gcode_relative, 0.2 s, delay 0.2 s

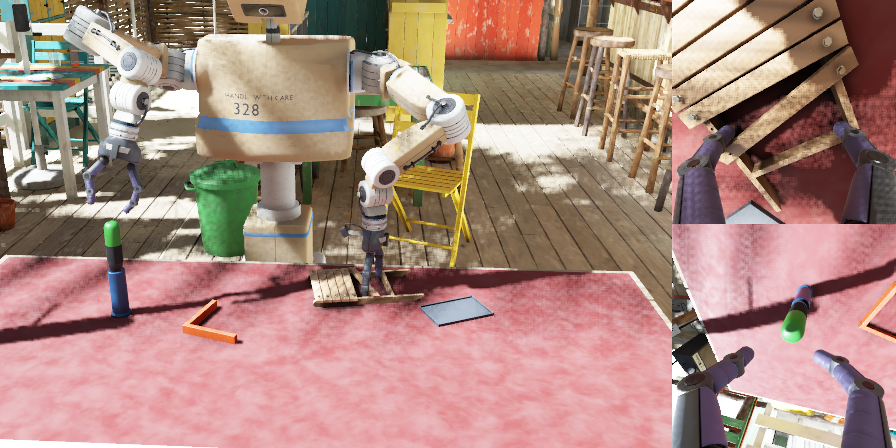R 467 -312 275, 25 -22 -94, 3 98 -22, 64, tips 0 -41 146, 0 40 146. L 315 273 24, 1 -1 -100, -97 26 -1, 109, tips 0 63 147, 0 -63 148. Base. Camera 1935 267 828, -93 -5 -37, -5 100 0

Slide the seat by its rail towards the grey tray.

T1 G91 G1 X0.0 Y0.0 Z0.0 A0.0 B0.0 C0.0 S64.0
T2 G91 G1 X1.7 Y16.3 Z-0.6 A-0.1 B-0.2 C2.1 S119.4
